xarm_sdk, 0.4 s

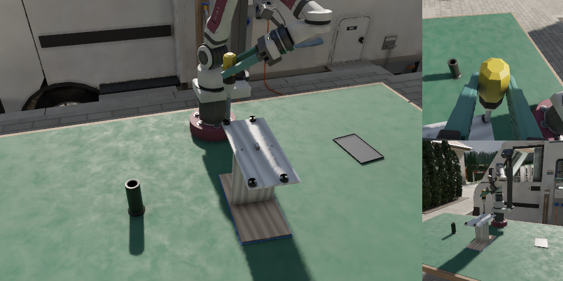R 268 -39 357, -28 -80 -53, -95 32 0, 33. Camera 1079 -308 745, -78 22 -58, 27 96 0
arm.set_servo_cartesian([267.7, -39.4, 356.9, 179.7, -58.1, -108.7])
arm.set_gripper_position(347)

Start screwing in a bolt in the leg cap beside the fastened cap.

arm.set_servo_cartesian([229.5, -36.7, 362.5, 179.7, -58.1, -108.7])
arm.set_gripper_position(0)
